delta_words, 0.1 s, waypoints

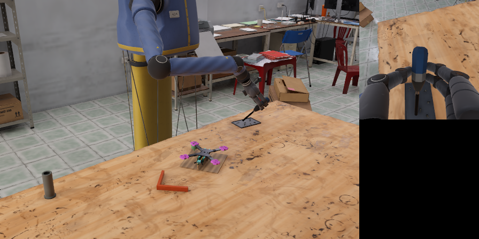R 475 785 2148, 53 80 28, 37 8 -93, 28, tips 0 -26 176, 15 24 177, -15 24 178. Base. Camera 893, 0 38 93, 100 0 0

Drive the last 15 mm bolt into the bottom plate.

R left 2 up 1 near 1 tipaway 0 close 14t500523490i500480492m500483495 B500500500
